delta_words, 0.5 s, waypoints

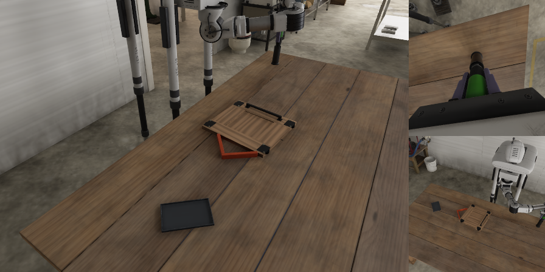R 442 521 1644, 0 100 0, 55 0 83, 32. Base. Camera 672, 0 60 80, 100 0 0

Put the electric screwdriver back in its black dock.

R down 5 tipaway 0 open 20 B500500500
